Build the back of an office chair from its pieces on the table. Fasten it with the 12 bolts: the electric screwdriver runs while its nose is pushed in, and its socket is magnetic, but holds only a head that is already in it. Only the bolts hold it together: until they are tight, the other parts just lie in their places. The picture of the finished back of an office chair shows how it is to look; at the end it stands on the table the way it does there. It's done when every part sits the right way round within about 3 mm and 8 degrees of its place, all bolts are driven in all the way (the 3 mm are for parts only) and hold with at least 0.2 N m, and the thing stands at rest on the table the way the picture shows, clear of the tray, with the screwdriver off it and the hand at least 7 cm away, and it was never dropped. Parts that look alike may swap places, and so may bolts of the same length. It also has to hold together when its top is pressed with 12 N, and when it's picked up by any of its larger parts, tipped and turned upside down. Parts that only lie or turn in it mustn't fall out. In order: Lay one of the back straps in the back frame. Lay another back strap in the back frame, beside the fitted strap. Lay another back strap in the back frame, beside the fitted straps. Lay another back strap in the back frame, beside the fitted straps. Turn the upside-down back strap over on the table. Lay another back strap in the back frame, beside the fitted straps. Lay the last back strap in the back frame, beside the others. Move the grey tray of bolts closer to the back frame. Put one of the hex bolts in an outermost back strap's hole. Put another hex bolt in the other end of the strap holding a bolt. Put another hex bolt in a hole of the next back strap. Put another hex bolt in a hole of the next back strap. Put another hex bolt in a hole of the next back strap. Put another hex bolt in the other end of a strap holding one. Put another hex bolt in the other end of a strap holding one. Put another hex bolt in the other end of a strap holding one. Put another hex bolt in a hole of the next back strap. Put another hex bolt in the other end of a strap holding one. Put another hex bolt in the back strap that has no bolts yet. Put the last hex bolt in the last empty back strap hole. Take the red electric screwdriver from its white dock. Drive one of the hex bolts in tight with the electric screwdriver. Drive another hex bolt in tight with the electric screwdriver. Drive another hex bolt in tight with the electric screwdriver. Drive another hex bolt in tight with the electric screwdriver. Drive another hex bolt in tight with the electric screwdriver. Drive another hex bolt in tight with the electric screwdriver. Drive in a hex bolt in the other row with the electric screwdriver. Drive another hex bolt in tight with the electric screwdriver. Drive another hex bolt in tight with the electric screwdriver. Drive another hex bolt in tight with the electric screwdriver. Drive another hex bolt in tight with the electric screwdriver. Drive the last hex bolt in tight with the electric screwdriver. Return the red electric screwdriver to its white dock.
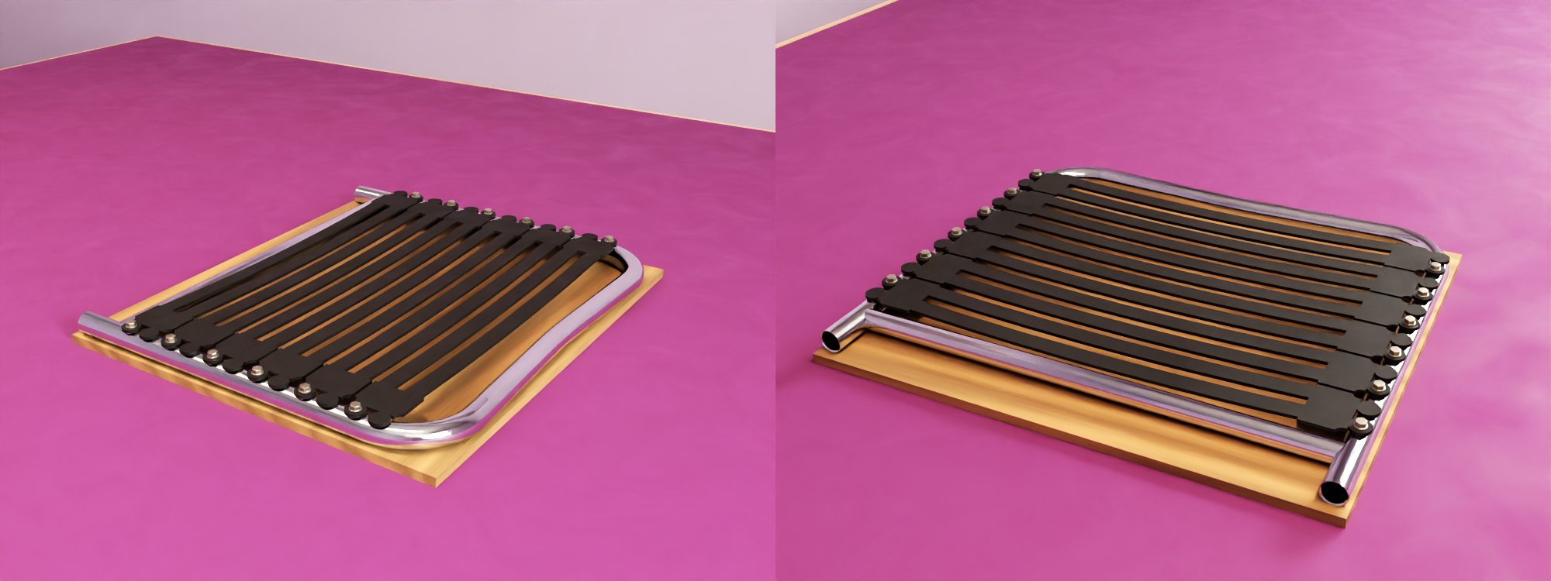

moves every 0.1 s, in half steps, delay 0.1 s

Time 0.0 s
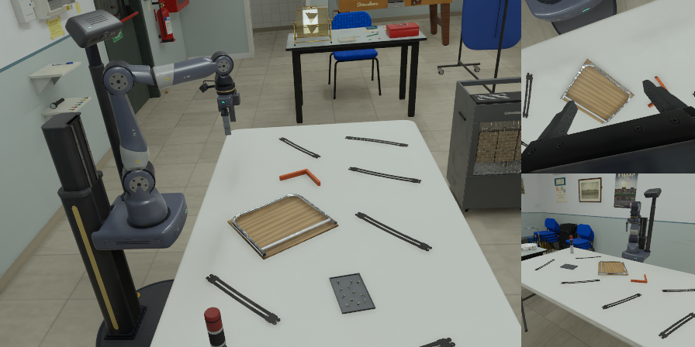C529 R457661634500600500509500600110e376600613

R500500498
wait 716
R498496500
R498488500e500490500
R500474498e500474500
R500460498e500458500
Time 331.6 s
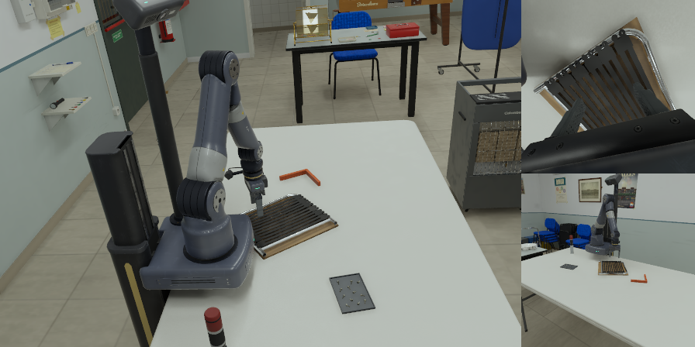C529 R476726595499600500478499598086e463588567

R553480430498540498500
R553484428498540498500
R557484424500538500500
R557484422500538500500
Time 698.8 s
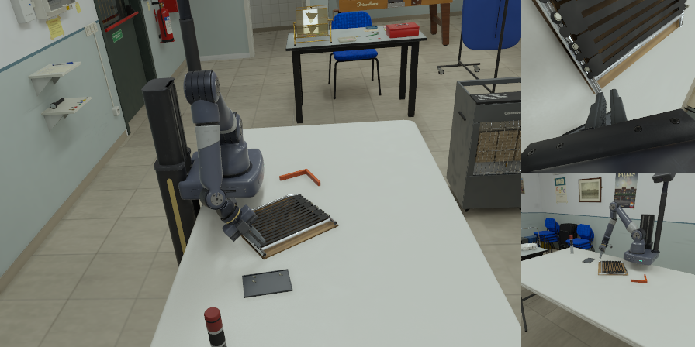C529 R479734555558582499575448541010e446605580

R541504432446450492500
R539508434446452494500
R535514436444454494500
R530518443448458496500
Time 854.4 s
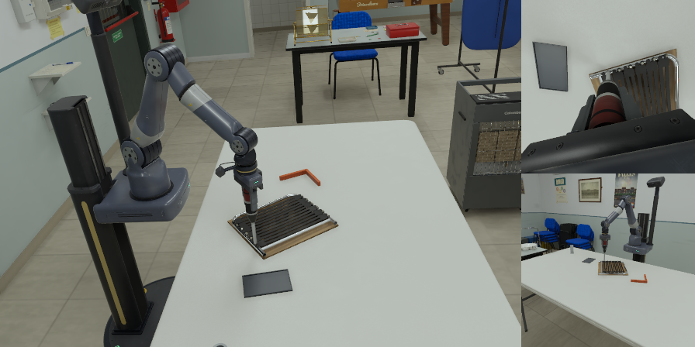C529 R472704567499600499450500587038e419588596

hold
R500506502
hold
R500506500
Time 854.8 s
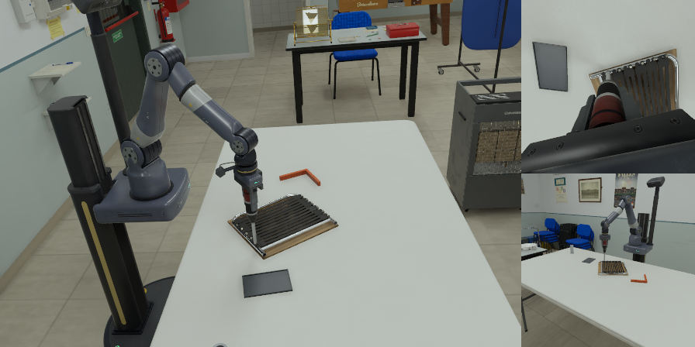C529 R472704567498600499450500587038e419588596

R500506500
hold
R500506502
hold
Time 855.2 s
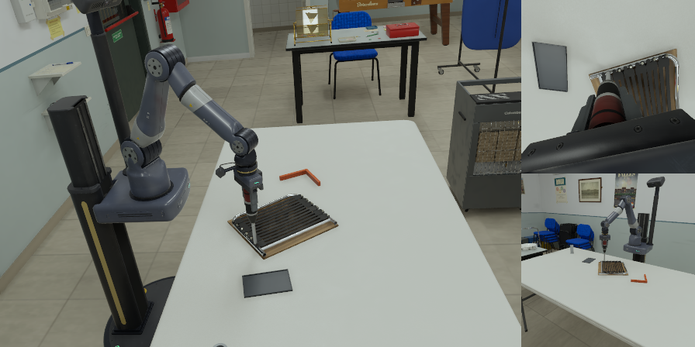C529 R472705567498600500450500587038e419588596

R498508502
R498508500
hold
R500510498
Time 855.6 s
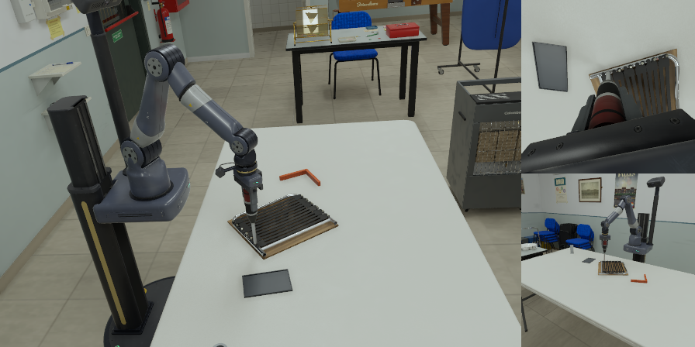C529 R472705567499600500450500587038e419588596

R500510500
R500498500500500500500
hold
hold
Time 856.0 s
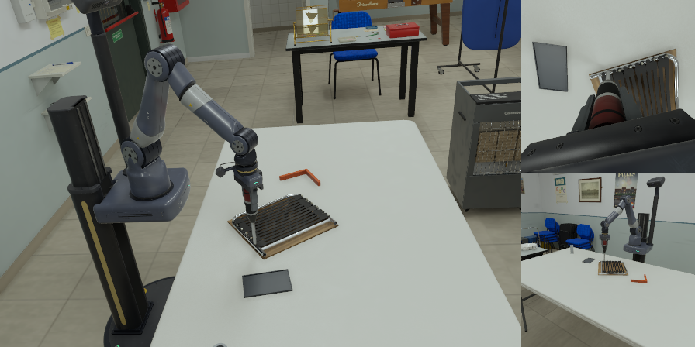C529 R472704567498600500450499587038e419588596

hold
hold
hold
hold
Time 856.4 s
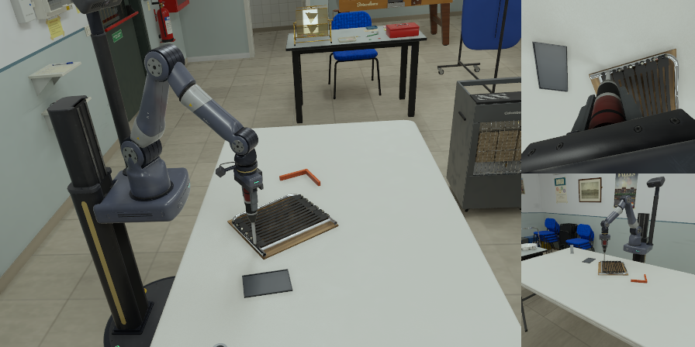C529 R472704567498600500450499587038e419588596

hold
hold
hold
hold
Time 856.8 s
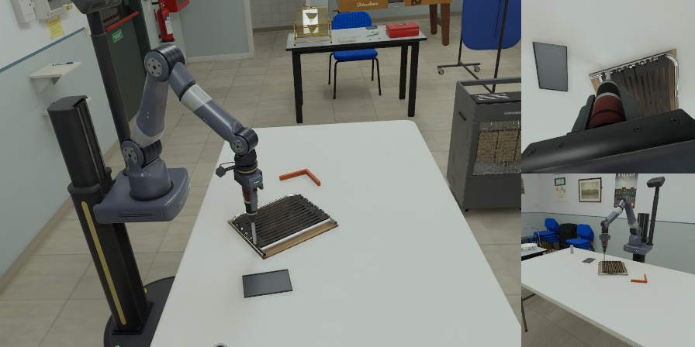C529 R472704567498600500450499587038e419588596

hold
hold
hold
hold
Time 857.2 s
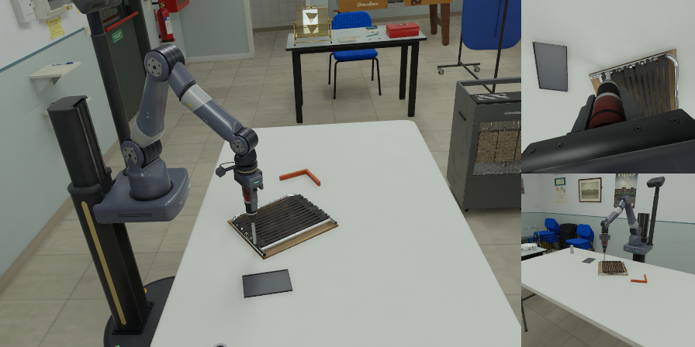C529 R472704567498600500450499587038e419588596

hold
hold
hold
hold
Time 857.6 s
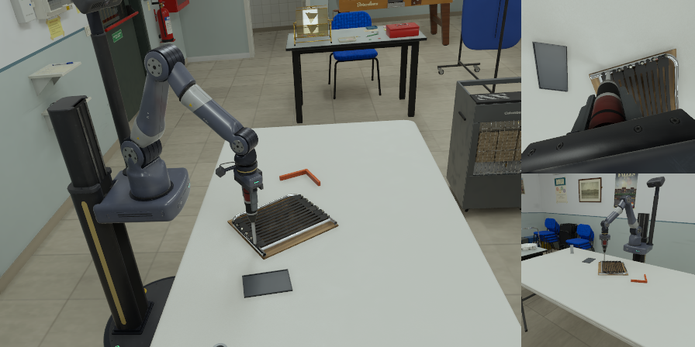C529 R472704567498600500450499587038e419588596

hold
hold
R498502500500500498500
R498498500
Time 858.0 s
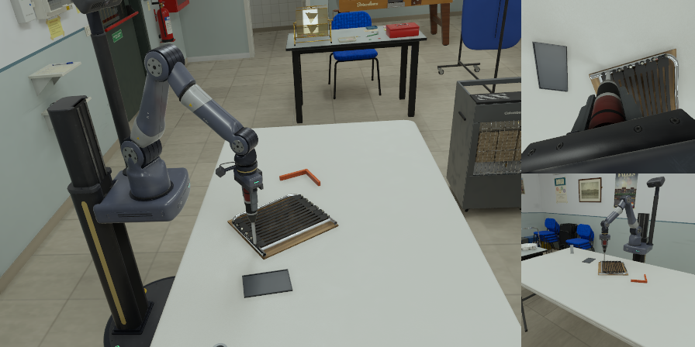C529 R472704567498600500450499587038e419588596

R500492498
R500488498
R500482500
R502482504
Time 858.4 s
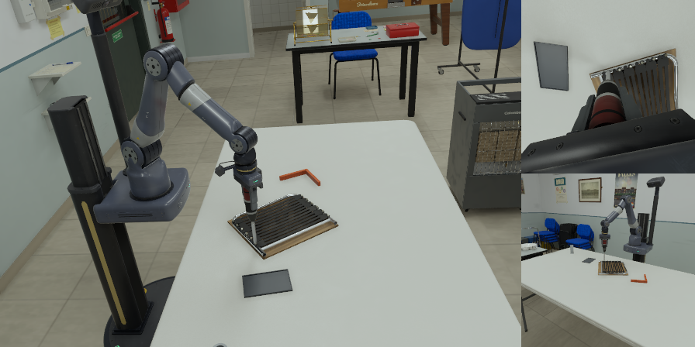C529 R472703567499600500450500587038e418587597

R506484506
R508490506
R508496506
R506498504
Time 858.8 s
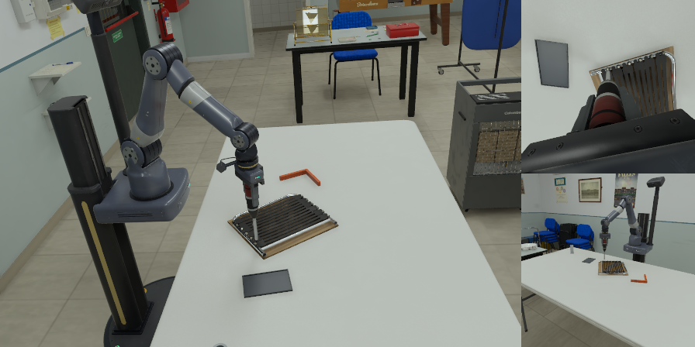C529 R474701568499600500450500587038e417587598

R506496504
hold
hold
R498496500
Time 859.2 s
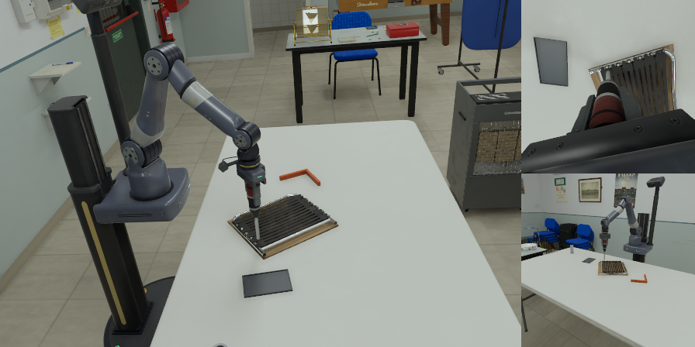C529 R475700568499600500450500587038e418587598

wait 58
R492498496502500496500
R474500489505500488500
R457502482509500480500
R453504480511500478500
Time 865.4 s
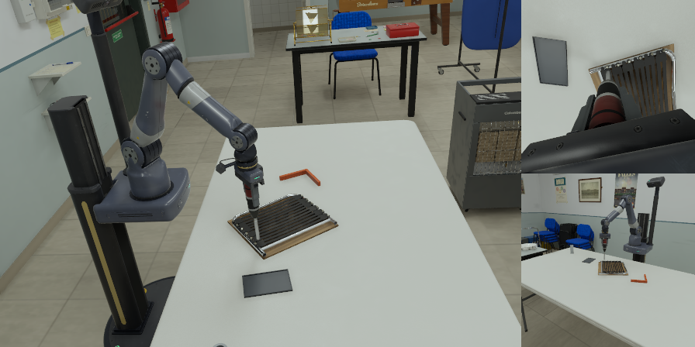C529 R473701567503600502450500587038e416586597

R461504484507500482500
R480504491504500490500
R494502498
R498502500
